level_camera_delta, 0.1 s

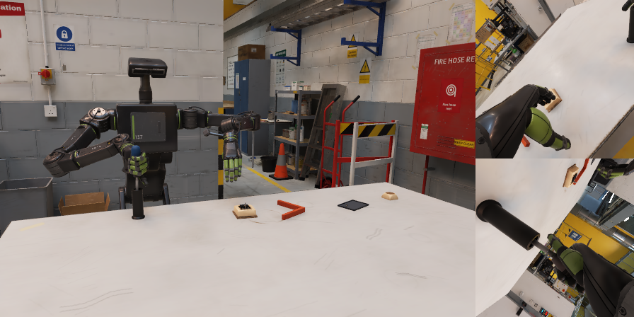R -372 290 1182, -12 23 -96, 98 17 -8, 0, tips 68 95 79, 21 33 77, 5 27 66, -11 24 61, -28 39 74. L -36 346 1400, 0 100 0, -9 0 100, 85, tips 15 3 125, 21 -97 125, 4 -97 125, -12 -98 122, -28 -97 106. Base. Camera 468, 0 19 98, 100 -1 0

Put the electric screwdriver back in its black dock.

R502519501500500502500t497501501i500499494m500502495r500502495l500500497 L500500500500500500501t500500500i500500500m500500500r500500500l500498500 B500500500
